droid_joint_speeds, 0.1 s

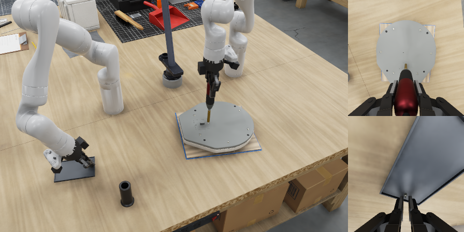R joints -45 45 -1 105 -15 52 -20, 352 -520 791, -11 41 -91, -97 -25 0, 10. L joints 52 26 6 89 -2 66 -120, 378 -16 987, 1 1 -100, 97 -26 1, 34. Camera 1199 -571 1741, -67 32 -67, 44 90 0

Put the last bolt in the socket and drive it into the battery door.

[0.02, 0.01, 0.01, -0.01, 0.02, 0.01, -0.01, 1.00, 0.00, 0.00, 0.00, 0.01, 0.00, -0.02, 0.00, 0.77]
